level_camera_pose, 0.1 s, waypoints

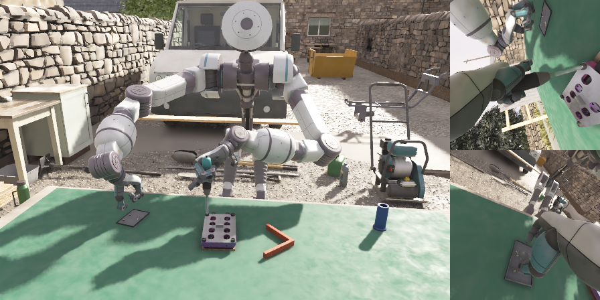R -366 642 1194, 2 100 3, 45 -3 89, 16, tips 24 33 133, 26 84 135, 9 54 93. L -57 505 1085, 7 40 -91, 100 2 9, 0, tips 84 -119 98, 31 -40 91, 7 -40 74. Base. Camera 689, 0 33 95, 100 0 0
R409661548502600503545497589016t500500500i500500500m500500500 L486626521507540409600502509000t500500500i500500500m500500500 B500500500

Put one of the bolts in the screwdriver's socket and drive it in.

R409661548502600503545497589015i499500500 L486628521506541409600502508000t499501500i501499493m500496498
